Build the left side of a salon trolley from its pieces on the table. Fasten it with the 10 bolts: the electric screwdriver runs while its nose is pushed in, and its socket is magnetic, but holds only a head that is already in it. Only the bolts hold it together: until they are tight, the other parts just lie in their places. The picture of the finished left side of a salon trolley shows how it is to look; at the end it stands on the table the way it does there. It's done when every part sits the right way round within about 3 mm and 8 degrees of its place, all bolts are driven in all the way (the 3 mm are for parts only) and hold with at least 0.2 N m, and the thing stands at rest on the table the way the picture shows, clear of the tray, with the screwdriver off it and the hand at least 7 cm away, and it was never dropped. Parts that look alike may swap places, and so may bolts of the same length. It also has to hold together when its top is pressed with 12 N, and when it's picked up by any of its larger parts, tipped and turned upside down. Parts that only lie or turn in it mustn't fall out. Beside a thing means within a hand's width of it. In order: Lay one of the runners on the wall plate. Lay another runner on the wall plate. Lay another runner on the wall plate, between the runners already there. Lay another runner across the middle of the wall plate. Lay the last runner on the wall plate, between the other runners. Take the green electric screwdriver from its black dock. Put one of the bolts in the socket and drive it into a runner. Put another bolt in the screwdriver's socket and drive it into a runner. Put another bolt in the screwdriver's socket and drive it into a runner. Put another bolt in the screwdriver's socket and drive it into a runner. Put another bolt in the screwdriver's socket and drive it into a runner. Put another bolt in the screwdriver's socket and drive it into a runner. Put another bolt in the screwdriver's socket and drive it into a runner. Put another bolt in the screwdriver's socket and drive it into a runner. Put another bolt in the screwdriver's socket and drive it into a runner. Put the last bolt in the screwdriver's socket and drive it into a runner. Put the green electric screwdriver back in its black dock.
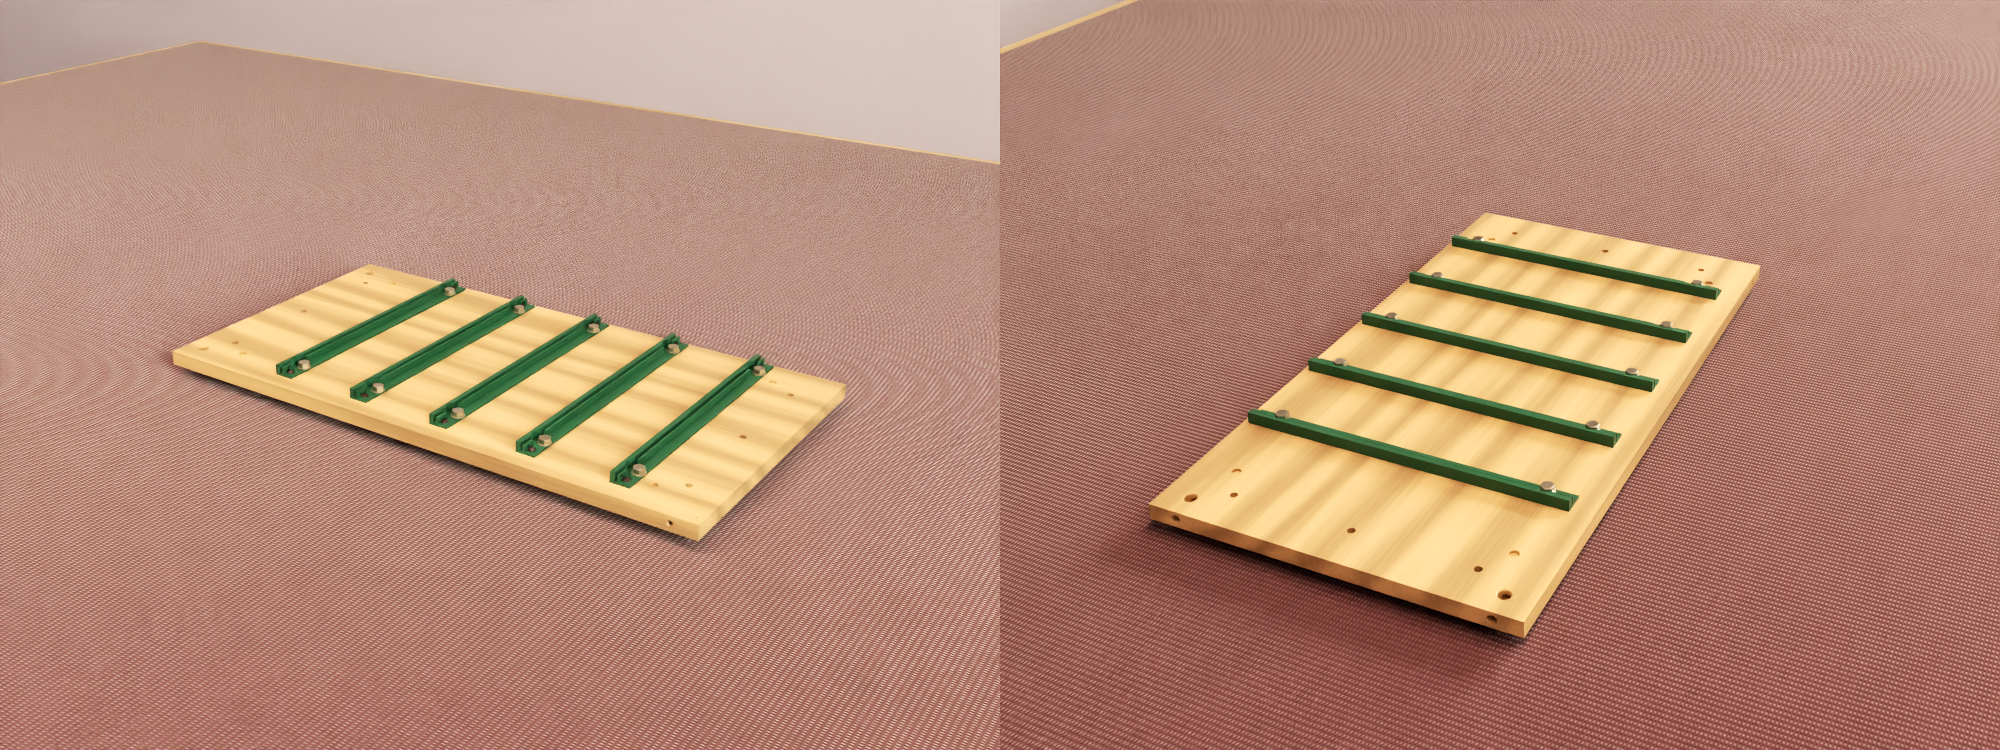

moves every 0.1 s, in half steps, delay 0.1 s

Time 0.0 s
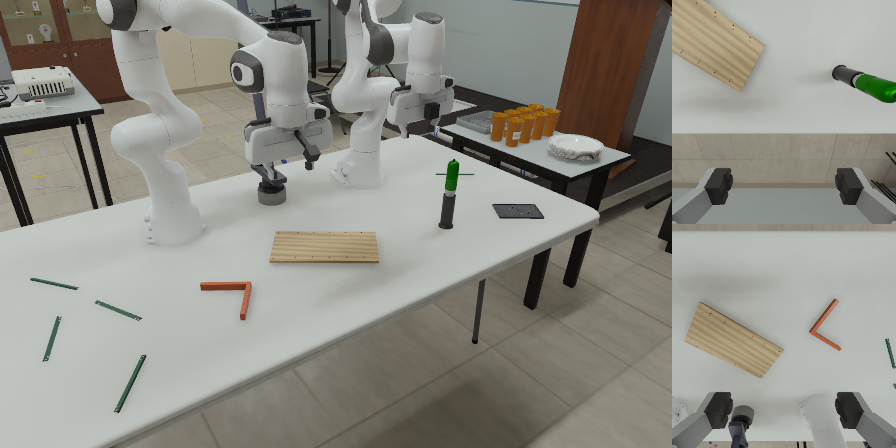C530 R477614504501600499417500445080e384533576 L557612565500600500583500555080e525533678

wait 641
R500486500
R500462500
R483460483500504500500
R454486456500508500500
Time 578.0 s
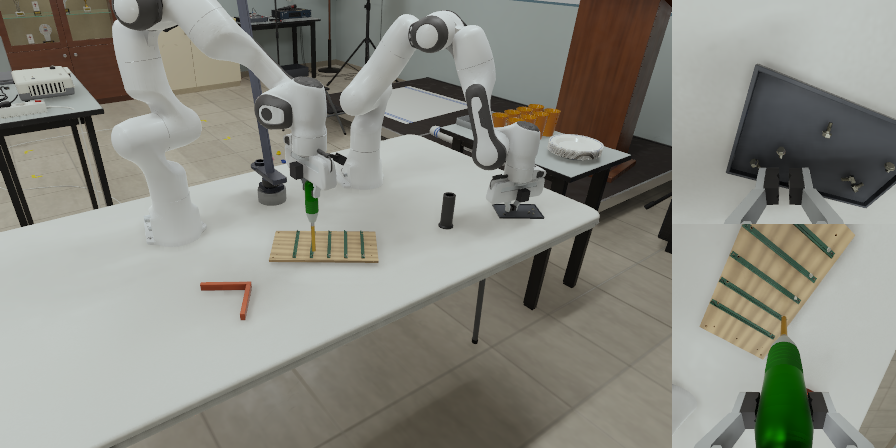C530 R485645544500600499555499417036e389534580 L648694613500600500594500535007e579558648

hold
hold
hold
hold
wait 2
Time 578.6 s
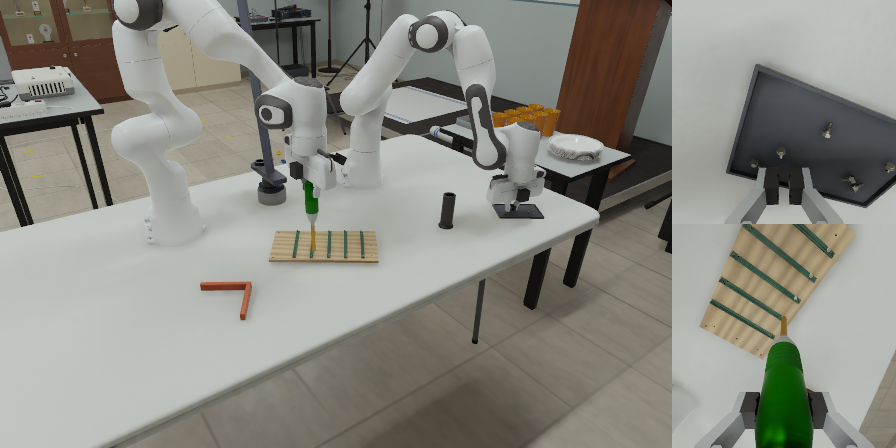C530 R485645544500600499555499417036e389534580 L648694613500600500594500535007e579558648

hold
hold
hold
hold
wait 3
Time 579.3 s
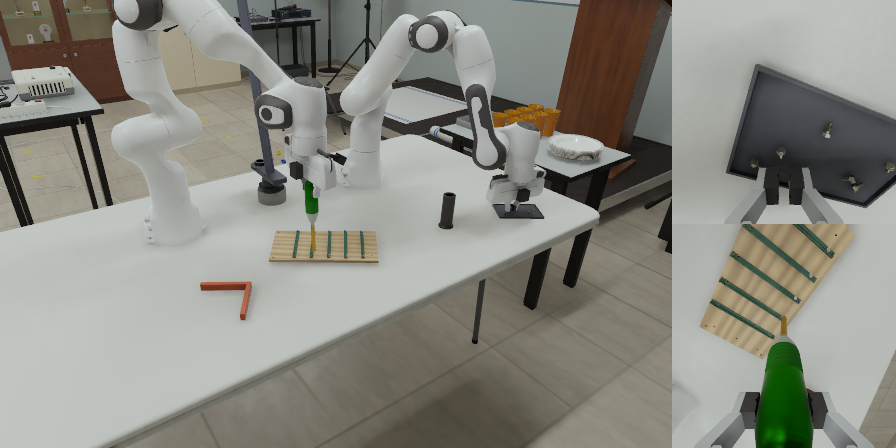C530 R485645544500600499555499417036e389534580 L648694613500600500594500535007e579558648

hold
hold
hold
hold
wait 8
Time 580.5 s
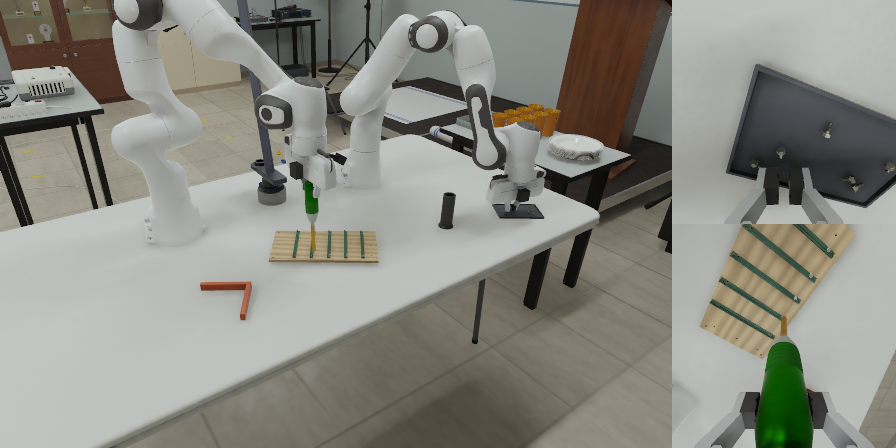C530 R485645544500600499555499417036e389534580 L648694613500600500594500535007e579558648

hold
hold
hold
hold
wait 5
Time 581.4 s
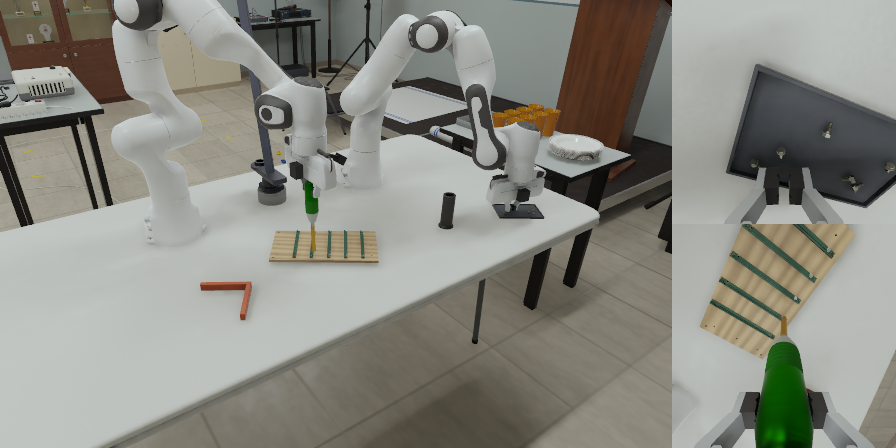C530 R485645544500600499555499417036e389534580 L648694613500600500594500535007e579558648

hold
hold
hold
hold
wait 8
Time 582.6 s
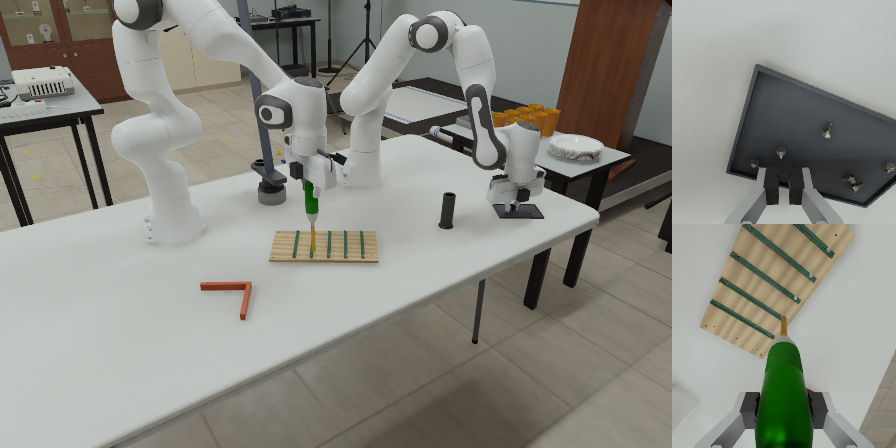C530 R485645544500600499555499417036e389534580 L648694613500600500594500535007e579558648

hold
hold
hold
hold
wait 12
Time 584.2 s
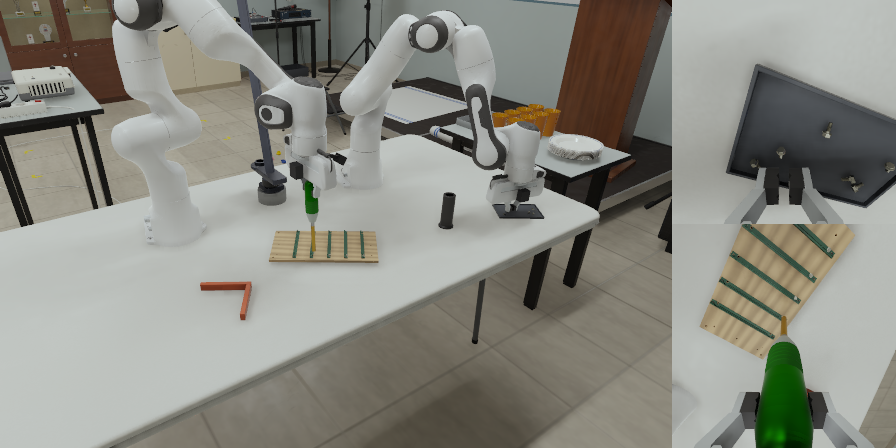C530 R485645544500600499555499417036e389534580 L648694613500600500594500535007e579558648

hold
hold
hold
hold
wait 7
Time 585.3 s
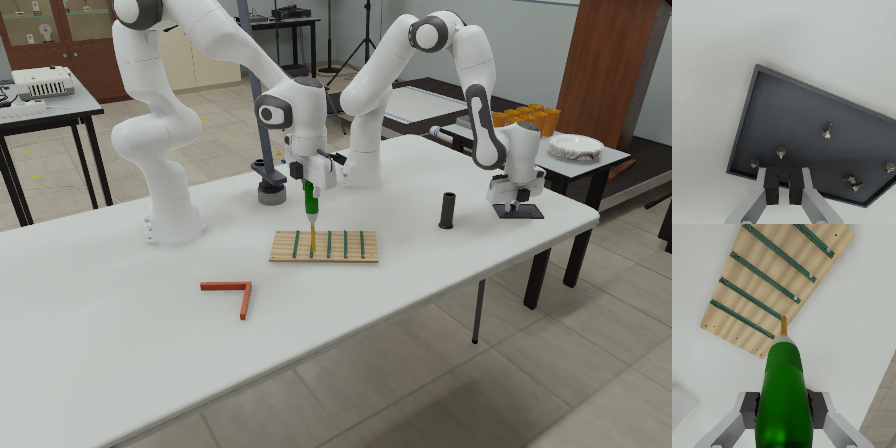C530 R485645544500600499555499417036e389534580 L648694613500600500594500535007e579558648

hold
hold
hold
hold
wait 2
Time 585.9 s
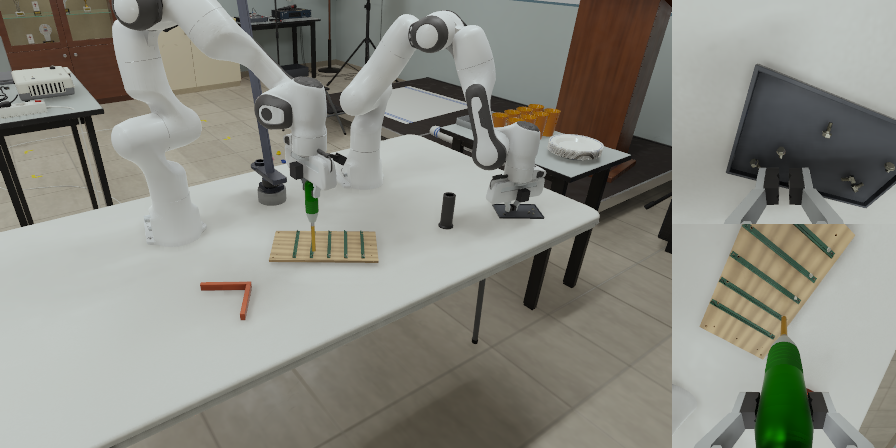C530 R485645544500600499555499417036e389534580 L648694613500600500594500535007e579558648

hold
hold
hold
hold
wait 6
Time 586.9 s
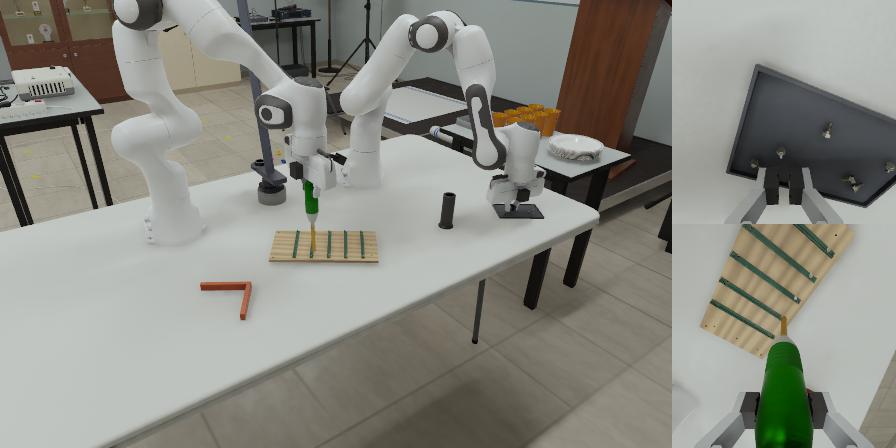C530 R485645544500600499555499417036e389534580 L648694613500600500594500535007e579558648

hold
hold
hold
hold
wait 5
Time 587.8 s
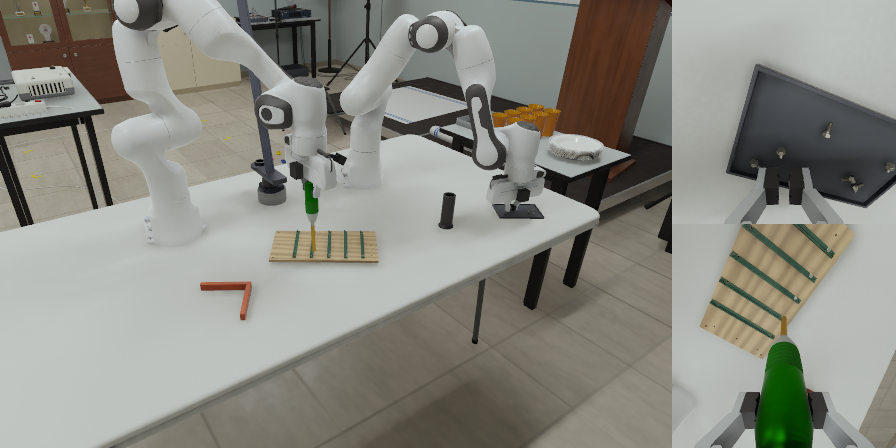C530 R485645544500600499555499417036e389534580 L648694613500600500594500535007e579558648

hold
hold
hold
hold
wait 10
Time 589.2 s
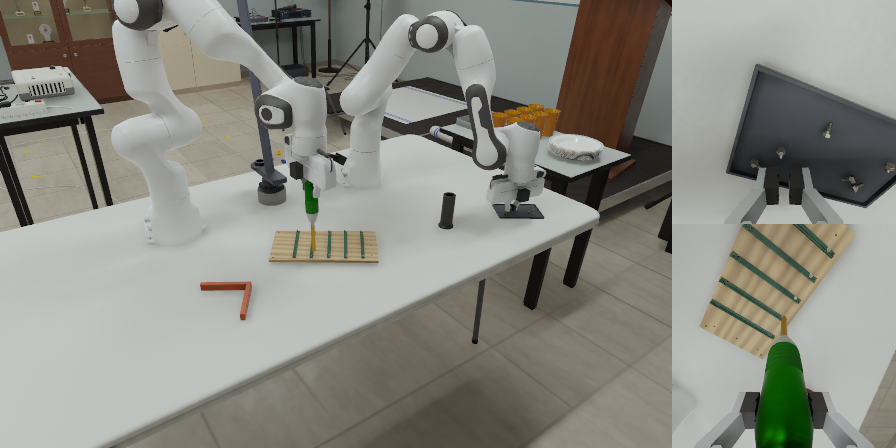C530 R485645544500600499555499417036e389534580 L648694613500600500594500535007e579558648

hold
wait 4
R497500500 L499502498500502500500
R496502501 L496508498500508500500
R496504501 L495512497500510500500
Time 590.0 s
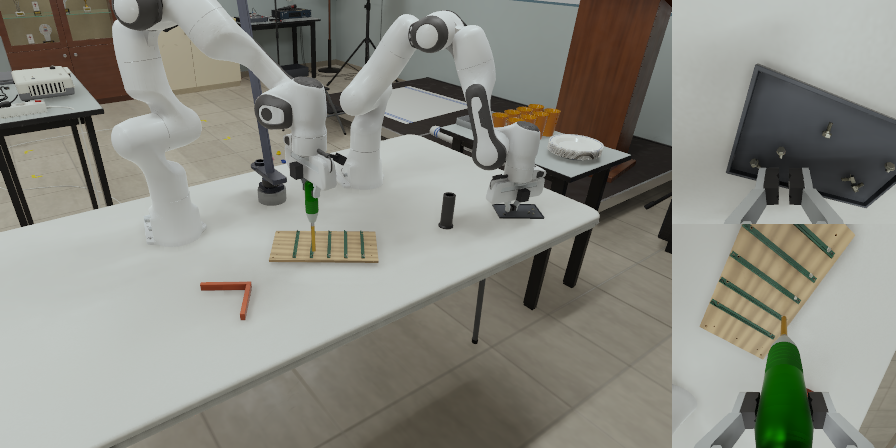C530 R485645544500600499555499417036e389534580 L648694613500600500594500535007e579558648

R496502501 L496512498
R496504501 L499508498500502500500
R498504501 L500506500
R498506501 L500504500
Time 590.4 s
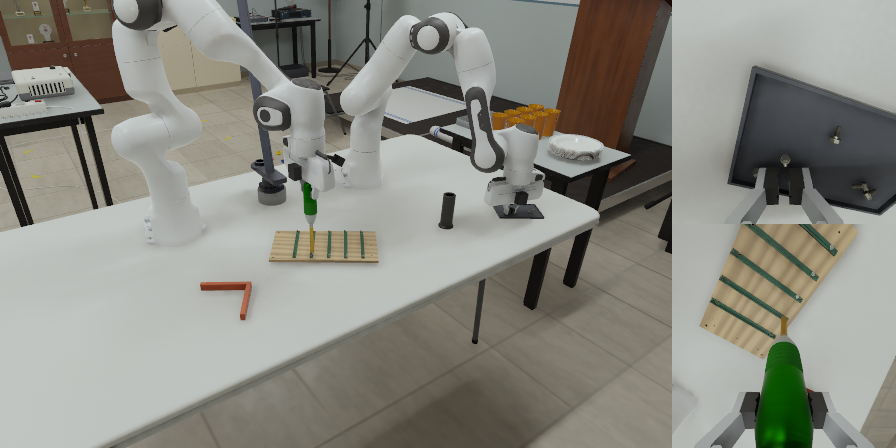C530 R484646544500600499555499417036e389534580 L647697613500600500595500530007e580560648

R500506500
R500506500
R500504500
R500502500
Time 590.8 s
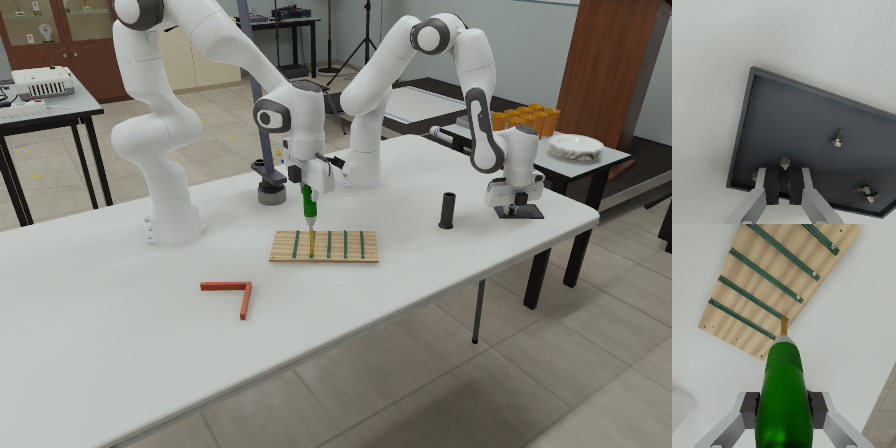C530 R484648544500600499555499417036e390534579 L647697613500600500595500530007e581560648

hold
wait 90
R500500500
R500504500
R498506501 L500500500500500500497
